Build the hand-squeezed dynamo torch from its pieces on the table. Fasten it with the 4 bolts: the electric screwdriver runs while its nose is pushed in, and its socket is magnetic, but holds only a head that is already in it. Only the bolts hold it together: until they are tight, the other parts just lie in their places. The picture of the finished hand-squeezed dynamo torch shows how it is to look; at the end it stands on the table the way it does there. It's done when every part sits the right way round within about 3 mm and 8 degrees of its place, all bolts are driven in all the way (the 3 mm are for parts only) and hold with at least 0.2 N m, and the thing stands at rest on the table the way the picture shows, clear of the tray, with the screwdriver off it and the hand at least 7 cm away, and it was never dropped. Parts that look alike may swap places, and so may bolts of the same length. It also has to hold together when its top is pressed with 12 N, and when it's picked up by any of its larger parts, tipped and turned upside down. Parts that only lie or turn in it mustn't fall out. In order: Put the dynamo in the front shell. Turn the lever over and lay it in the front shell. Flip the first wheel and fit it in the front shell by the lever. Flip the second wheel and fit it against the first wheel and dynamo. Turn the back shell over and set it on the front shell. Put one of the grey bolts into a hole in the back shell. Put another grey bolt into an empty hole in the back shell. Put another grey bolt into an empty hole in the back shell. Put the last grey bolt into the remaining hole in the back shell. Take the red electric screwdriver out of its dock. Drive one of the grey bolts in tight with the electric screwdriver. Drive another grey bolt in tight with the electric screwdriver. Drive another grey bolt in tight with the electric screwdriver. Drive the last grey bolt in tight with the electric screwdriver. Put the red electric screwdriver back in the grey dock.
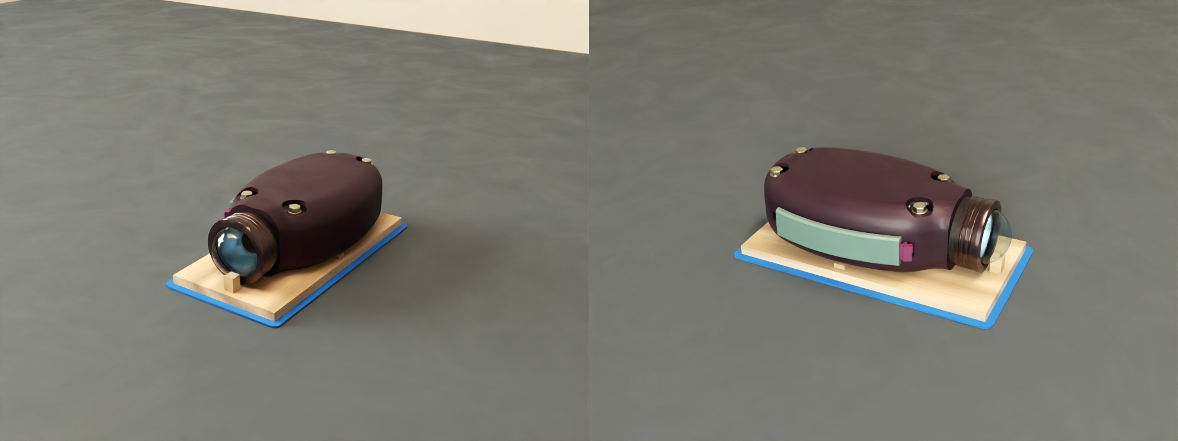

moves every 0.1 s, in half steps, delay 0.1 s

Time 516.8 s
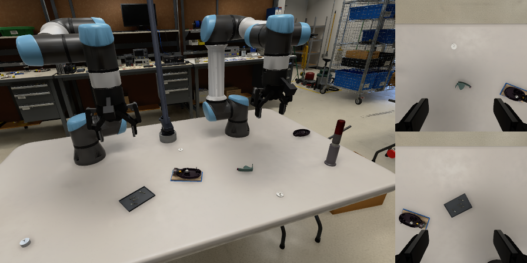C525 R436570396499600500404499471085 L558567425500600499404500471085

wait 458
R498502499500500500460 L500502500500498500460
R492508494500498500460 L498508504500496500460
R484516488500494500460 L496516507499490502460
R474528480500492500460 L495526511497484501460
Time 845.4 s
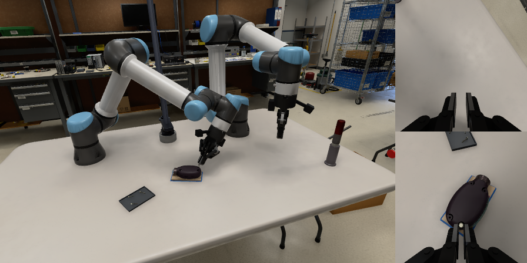C525 R498627447451583473453500588006 L574590435500600500460500408014

R500504500
hold
R500504500
R500504500
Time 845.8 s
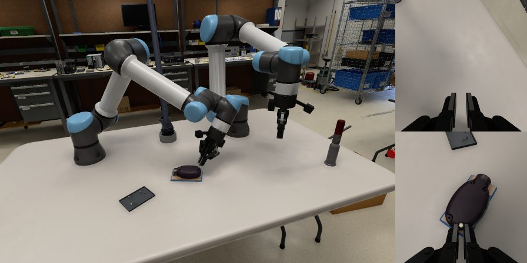C525 R498627447451583473453500588006 L574590435500600500460500408014

R500506500
R502506501
R500508500
R500508500
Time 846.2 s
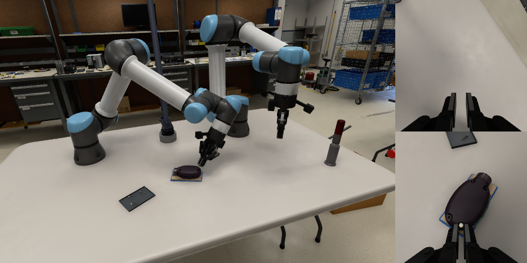C525 R498629447451583473453500588006 L574590435500600500460500408014

R500508500
R500508500
hold
hold
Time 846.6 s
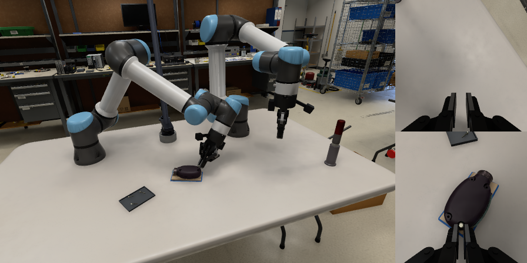C525 R498631447451583473453500588006 L574590435500600500460500408014

hold
hold
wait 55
R500500500501500498514
R500500500501500498506
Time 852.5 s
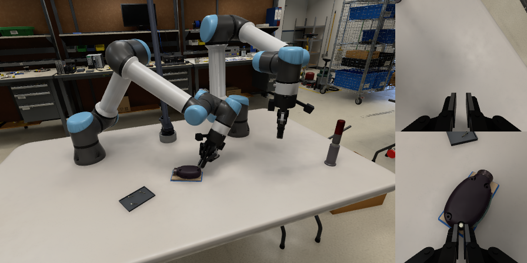C525 R498631447451583474453500588017 L574590435500600500460500408014

R500500500500500500500
hold
hold
R500496500
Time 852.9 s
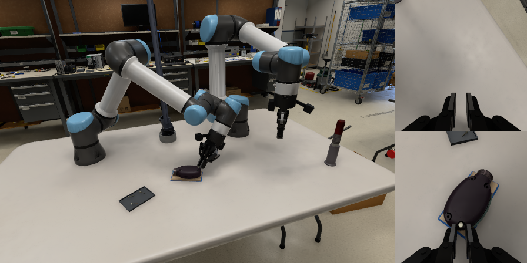C525 R498631447451583474453500588012 L574590435500600500460500408014

R500492500
R498482499
R496474498503502499500
R490468493508504497500
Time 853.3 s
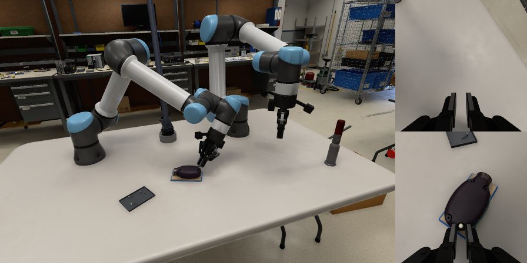C525 R498628447451583474453500588012 L574590435500600500460500408014

R481466488513506495500
R469466482520510492500
R461468476525512490500
R454476471525512486500
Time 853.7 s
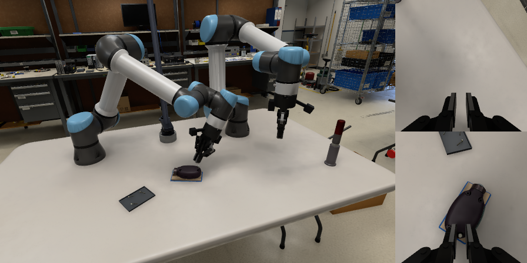C525 R492620443455589489458490590012 L574590435500600500460500408014

R451484469523512480500
R447492467519512476500
R446496464514512471500
R444498464514510467500
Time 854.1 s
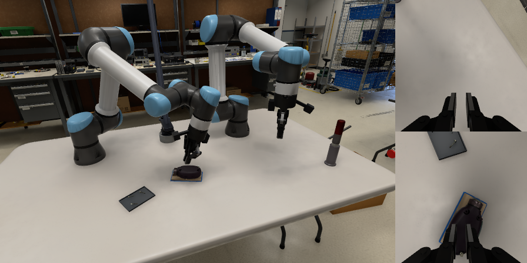C525 R480618436471596505464484592012 L574590435500600500460500408014

R445500462514510467500
R445498462512510468500
R444498465512510468500
R442498464512510468500
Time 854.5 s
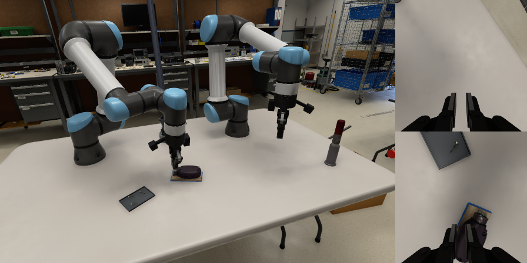C525 R470618429493599515467484593012 L574590435500600500460500408014

R442502464512510468500
R442500464512510468500
R444498465513510469500
R444498463513510469500
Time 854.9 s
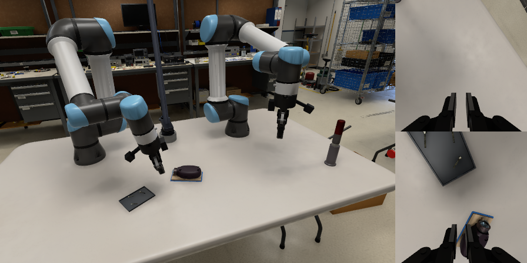C525 R457618421519595523470483594012 L574590435500600500460500408014

R444500463512510468500
R444502464512510468500
R446504464512510468500
R448510465506510470500
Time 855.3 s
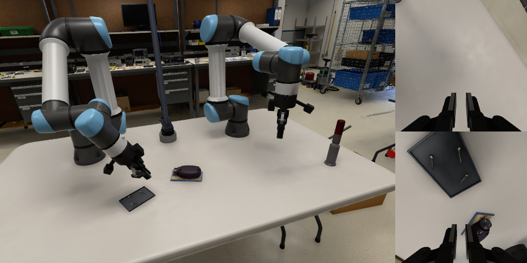C525 R445618413543585529473482594012 L574590435500600500460500408014

R452516467501510471500
R455526469495512471500
R461532472490512471500
R469540478488512474500
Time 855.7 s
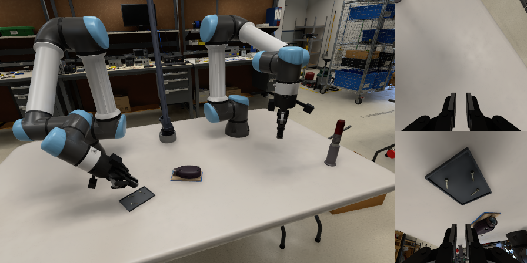C525 R435622406564573524477489597012 L574590435500600500460500408014

R474544480487512480500
R483540485491508487500
R489532490494506490500
R496524496
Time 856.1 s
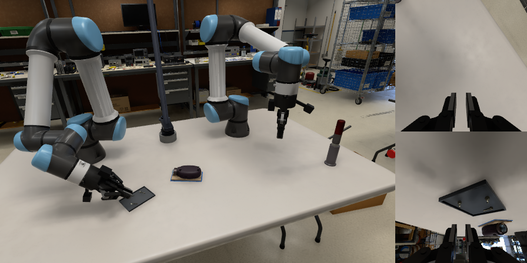C525 R430631402575564513483499599012 L574590435500600500460500408014

R500516500
R502508501
R500504500500500500500
hold
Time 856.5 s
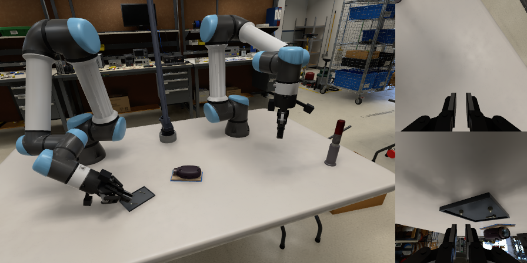C525 R430633402576564512484500599012 L574590435500600500460500408014

hold
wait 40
R502504501
R504510502
R504516502
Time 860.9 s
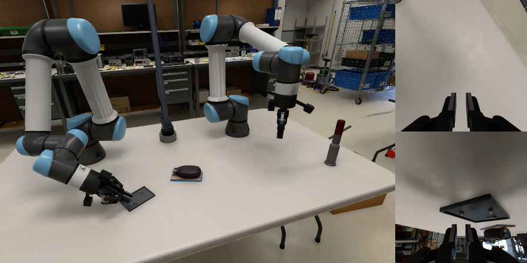C525 R430634402576564512484500599012 L574590435500600500460500408014

R504518502
R504516500
R504512500
R500510500
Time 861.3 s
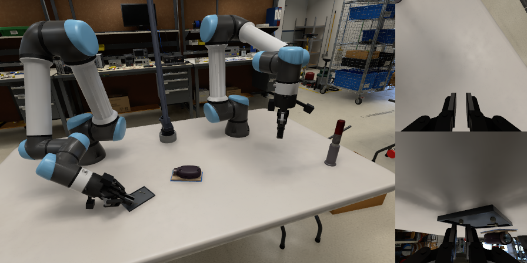C525 R431637402576564513484500599012 L574590435500600500460500408014

hold
R500504500
R500502500500500500494
R500498500500500500494
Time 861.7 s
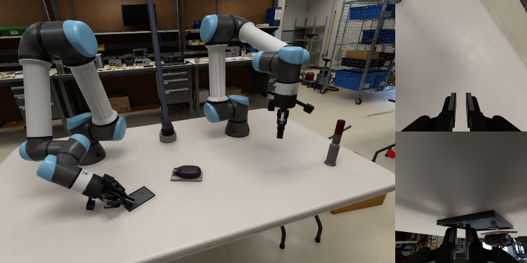C525 R431638402576564513484500599012 L574590435500600500460500408014

R500498500500500500494
R500504500
R500504500
hold
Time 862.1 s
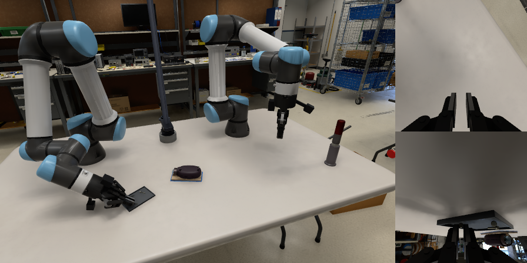C525 R431638402576564513484500599006 L574590435500600500460500408014

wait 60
R502500501
R502494501
R503486504499498502500
R504476506496494504500
R506468510494488508500
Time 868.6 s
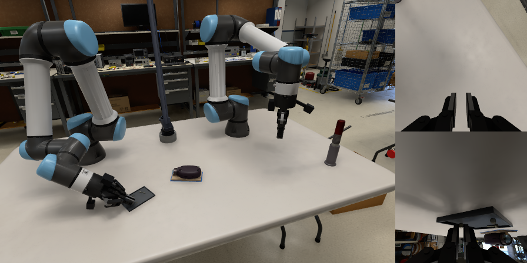C525 R431637403576564513483500599006 L574590435500600500460500408014

R508462511489482513500
R511462514488476516500
R513464518487474518500
R515464519486472520500
